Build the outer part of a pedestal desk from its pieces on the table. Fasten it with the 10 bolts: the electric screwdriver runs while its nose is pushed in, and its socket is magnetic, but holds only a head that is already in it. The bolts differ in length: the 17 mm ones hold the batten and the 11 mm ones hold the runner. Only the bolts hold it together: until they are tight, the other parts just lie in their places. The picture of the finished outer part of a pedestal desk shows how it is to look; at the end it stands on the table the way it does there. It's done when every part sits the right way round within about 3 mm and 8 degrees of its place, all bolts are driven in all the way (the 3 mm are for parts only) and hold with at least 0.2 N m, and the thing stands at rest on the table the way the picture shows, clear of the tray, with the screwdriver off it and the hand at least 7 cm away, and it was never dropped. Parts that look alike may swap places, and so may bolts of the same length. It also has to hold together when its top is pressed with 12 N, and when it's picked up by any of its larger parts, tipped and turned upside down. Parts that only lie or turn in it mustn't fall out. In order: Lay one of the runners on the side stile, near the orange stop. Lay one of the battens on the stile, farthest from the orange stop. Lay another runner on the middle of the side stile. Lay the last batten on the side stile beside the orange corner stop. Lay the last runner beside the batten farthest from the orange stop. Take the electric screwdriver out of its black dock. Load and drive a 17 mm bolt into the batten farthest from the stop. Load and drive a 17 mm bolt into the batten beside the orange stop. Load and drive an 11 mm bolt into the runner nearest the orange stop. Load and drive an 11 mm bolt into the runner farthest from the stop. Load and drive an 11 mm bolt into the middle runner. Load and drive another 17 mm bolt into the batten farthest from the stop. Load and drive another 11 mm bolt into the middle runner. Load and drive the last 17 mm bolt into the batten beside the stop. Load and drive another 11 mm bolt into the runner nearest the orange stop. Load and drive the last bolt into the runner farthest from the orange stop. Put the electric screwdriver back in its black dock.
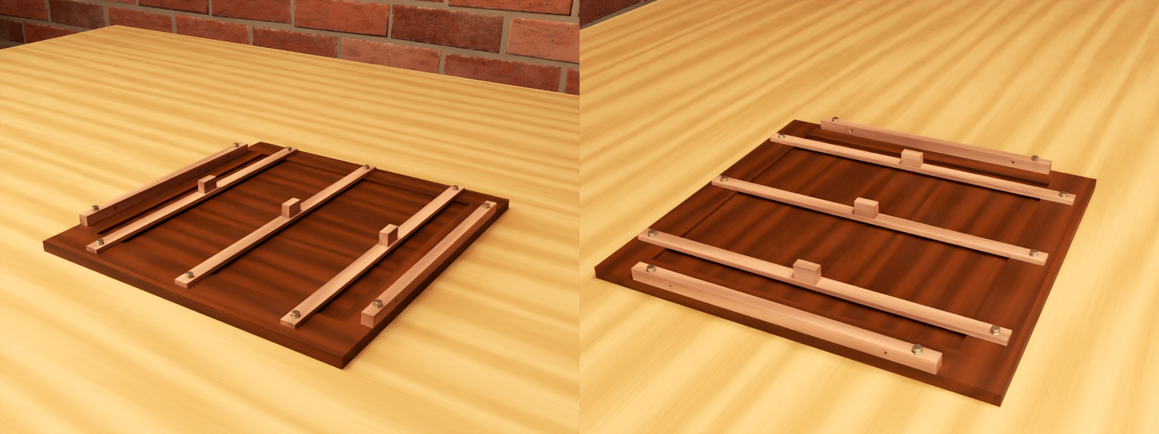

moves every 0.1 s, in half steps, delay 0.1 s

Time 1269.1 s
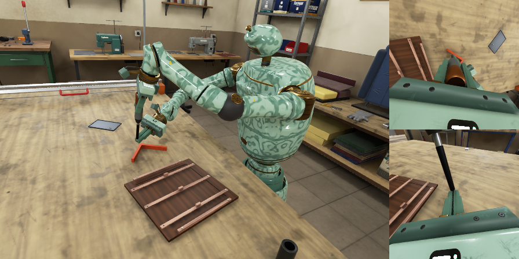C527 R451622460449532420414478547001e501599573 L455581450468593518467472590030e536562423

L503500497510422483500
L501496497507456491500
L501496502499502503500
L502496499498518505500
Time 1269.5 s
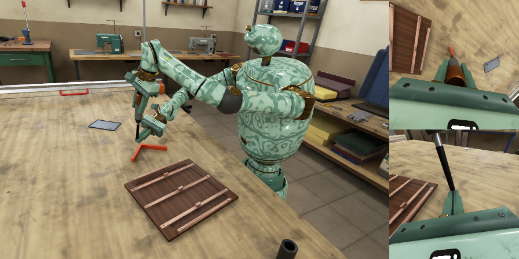C527 R452622460449532420414478547002e502600573 L455581449472595510432473568029e535558426

hold
L500496500499502503500
L503496501
hold
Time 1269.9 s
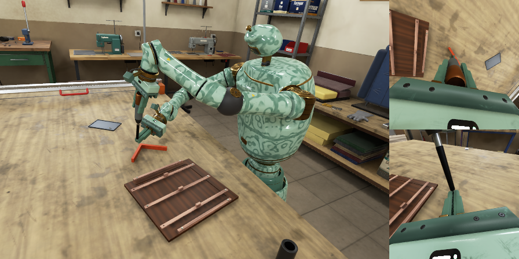C527 R452622460449532420414478547002e502600573 L455581449471595511437472572029e535559425

hold
hold
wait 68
R503500501500500500515
R503500501500500500510
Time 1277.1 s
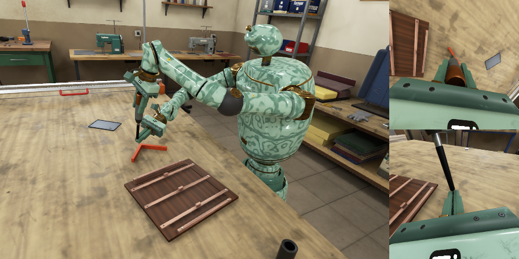C527 R452622460449532420414478547002e502600573 L455581449471595511437472572029e535559425

hold
hold
R503496503 L502494499
R507496510 L503486497
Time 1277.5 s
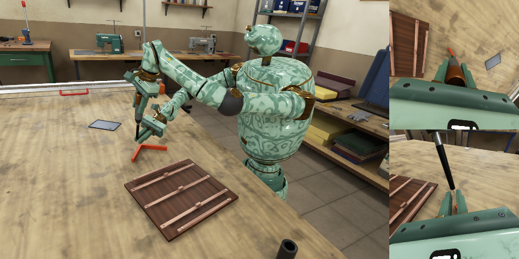C527 R452622460449532420414478547012e502600573 L455581449470595511437472573029e535559425

R517496514502500499500 L505480487499500498500
R539500505505498496500 L507488460494498496500
R558504488507498491488 L505500430490494496500
R567512463511496485500 L504518413486494493500
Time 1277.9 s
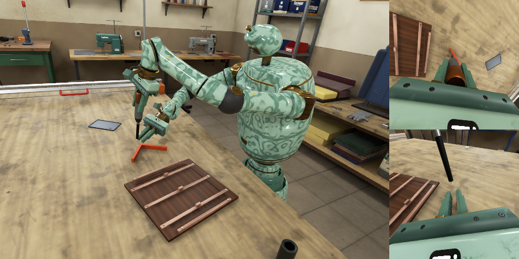C527 R456622462450534421414479546012e502600575 L456579445472596509436474573029e535557425

R569518442514496481500 L504532407485494491500
R567514432516496480500 L500540409485492491500
R565510427516494482500 L500542413485492491500
R557512426514496483500 L500540424485494491500
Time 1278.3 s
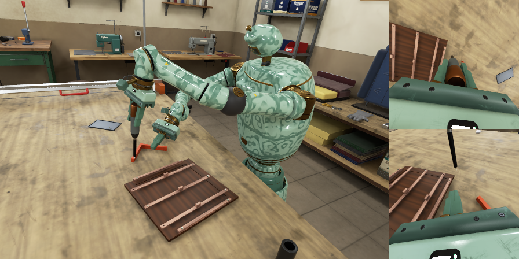C527 R470625451457547423410486542000e501598565 L456586425478597498431486571029e536558423

R556518426514496481500e513486414 L500540435486496493500
R555520429516496480500 L504538453490496496500
R554520433516496482500 L505534470495498498500
R553524441513496486500 L503526486497498499500
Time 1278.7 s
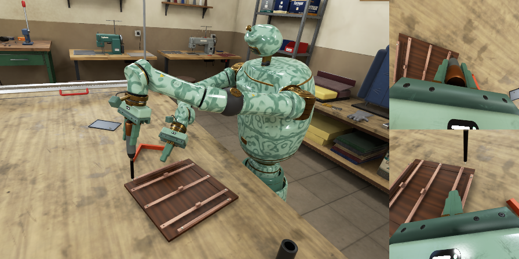C527 R482629434467561428408495538000e503594547 L456595411484598488428497569029e535559424

R545528453510498487500 L500514496
R532532469508498492500 L501504502
R521532482505500496500
R510526493
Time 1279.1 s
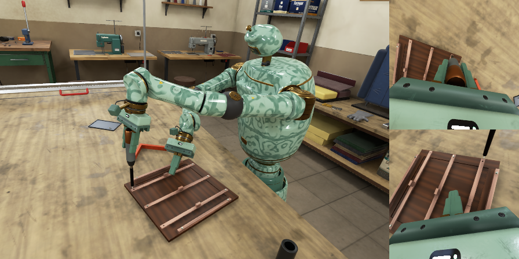C527 R492636424475570433406500535000e510592533 L456600409484598487427498569029e535562424

R504516500
R503506501
hold
hold
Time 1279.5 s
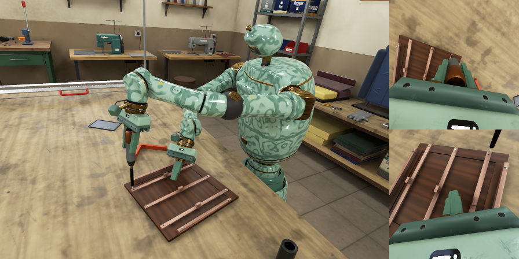C527 R493640423475571434407501536000e511594531 L456600409484598487427498569029e535562424

hold
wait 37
L503498501
L507502501
L507502501
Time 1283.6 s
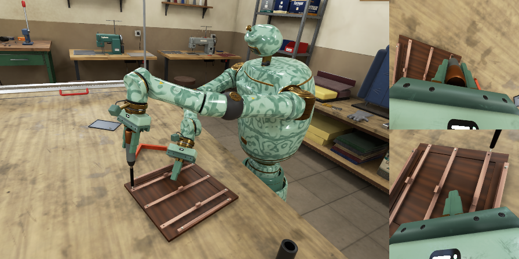C527 R493640423475571434407501536000e511594531 L456600409484598487427498569029e535562424

L505500502
L503500501
L503502501
hold
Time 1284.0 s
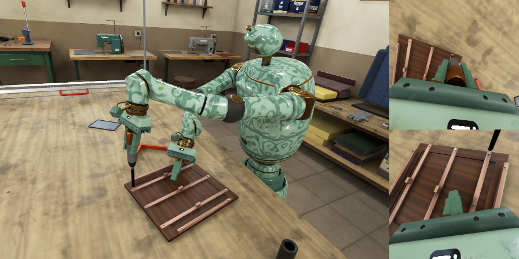C527 R493640423475571434407501536000e511594531 L457601409484598487427498569029e536563422

L502500499
hold
L501500502
L501496502
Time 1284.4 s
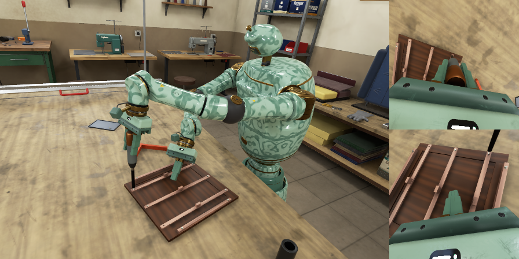C527 R493640423475571434407501536000e511594531 L457602409484598487427498569029e536564421

hold
hold
hold
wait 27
L503498503
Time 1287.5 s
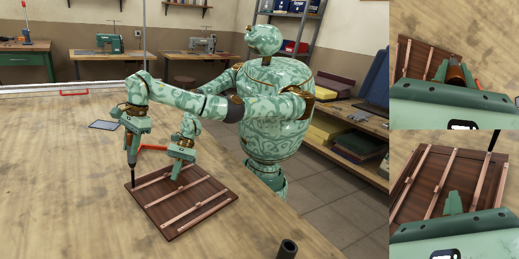C527 R493640423475571434407501536000e511594531 L457602409484598487427498569029e536564422

L502498506
L502500506
L502500506
L502496504
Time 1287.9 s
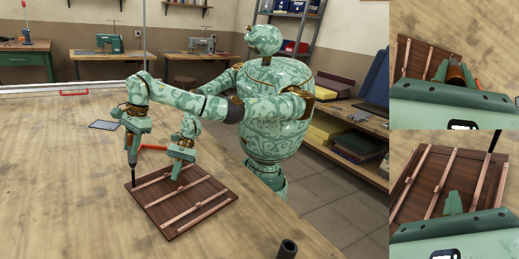C527 R493640423475571434407501536000e511594531 L457602410484598487427498569029e536564421

L502496506
hold
L501500502
L502500499
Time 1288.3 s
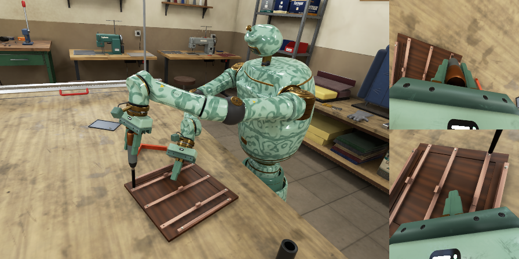C527 R493640423475571434407501536000e511594531 L457602410484598486427498569029e536565421

L501498497
L501498497
hold
hold
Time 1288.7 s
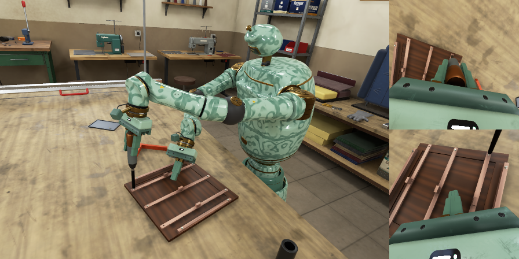C527 R493640423475571434407501536000e511594531 L457603410484598487427498569029e536565421

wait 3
Le495518509
hold
L503500501
hold
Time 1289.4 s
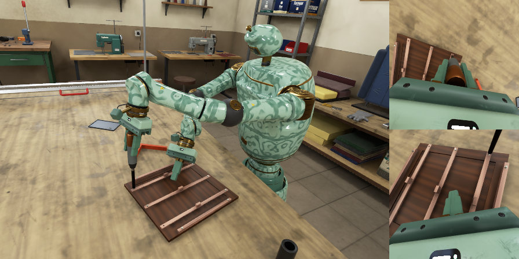C527 R493640423475571434407501536000e511595531 L457603410484598487427498569029e536567422

L503496501
hold
hold
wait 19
L499498498
